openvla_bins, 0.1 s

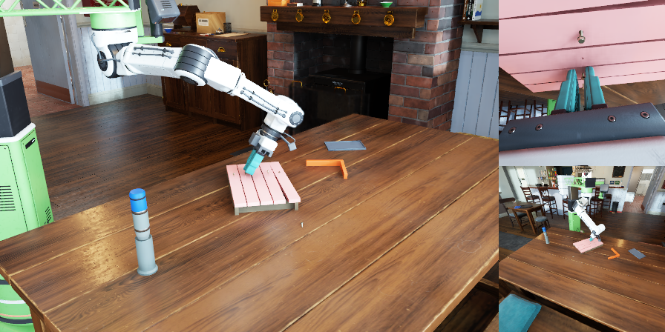R 0 10 1543, -48 86 20, 25 35 -91, 13. Base. Camera 625, -3 -93 -36

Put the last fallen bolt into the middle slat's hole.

128 126 127 128 128 128 35 128 128 128
